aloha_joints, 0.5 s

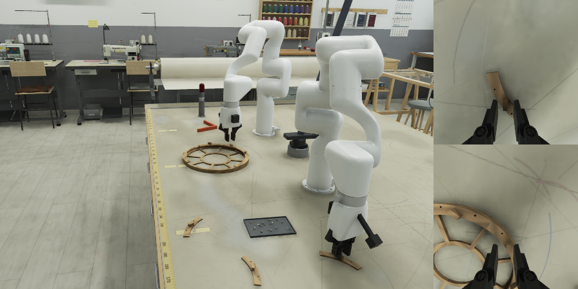R joints 48 -10 -9 157 -2 33 117, 313 -117 73, 0 0 -100, -97 -25 0, 24. L joints -56 15 -14 134 7 32 28, 209 748 42, 0 0 -100, 97 23 0, 25. Camera 728 1462 645, -20 -91 -35, -98 21 2
[-0.974, 0.254, -0.250, 2.339, 0.120, 0.564, 0.486, 0.28, 0.845, -0.167, -0.153, 2.732, -0.040, 0.578, 2.040, 0.27]

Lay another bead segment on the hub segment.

[-0.979, 0.281, -0.244, 2.340, 0.135, 0.537, 0.473, 0.00, 0.720, -0.329, -0.258, 2.630, -0.107, 0.840, 1.861, 0.27]
